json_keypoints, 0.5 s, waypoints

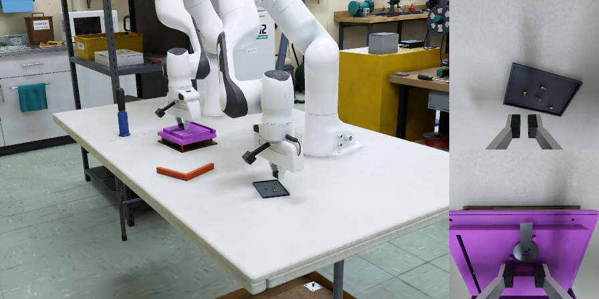R 408 -20 71, -1 0 -100, 7 -100 0, 25. L 406 577 56, 0 0 -100, -5 -100 0, 9. Camera 1185 1633 555, -48 -82 -31, -86 51 -4
{"right": {"points": [409.0, -20.2, 190.5, 406.7, 2.4, 70.6, 409.9, -42.0, 70.5]}, "left": {"points": [405.9, 576.7, 176.0, 405.1, 562.1, 56.0, 406.6, 591.1, 55.9]}}

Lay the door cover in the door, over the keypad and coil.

{"right": {"points": [409.1, -19.9, 188.2, 406.1, 10.0, 68.3, 410.4, -49.4, 68.1]}, "left": {"points": [406.0, 576.6, 176.0, 405.2, 561.8, 56.0, 406.7, 591.3, 56.0]}}
